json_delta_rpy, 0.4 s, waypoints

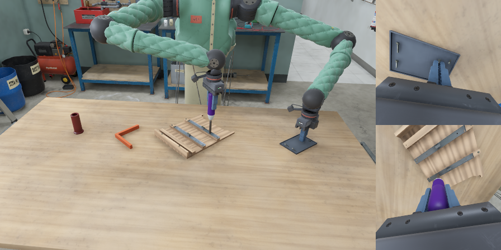R 675 75 175, 1 -2 -100, -86 -50 0, 33. L 663 509 15, -1 0 -100, -71 70 1, 4. Base. Camera 1798 81 760, -85 -9 -53, -10 99 0

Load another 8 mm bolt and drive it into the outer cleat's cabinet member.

{"right": {"position": {"x": -0.3, "y": -0.2, "z": -4.4}, "rotation": {"roll": 0.2, "pitch": -0.1, "yaw": 0.0}, "grip": 0.00}, "left": {"position": {"x": -1.2, "y": -1.9, "z": 0.3}, "rotation": {"roll": 0.1, "pitch": -0.1, "yaw": 0.0}, "grip": 0.06}}
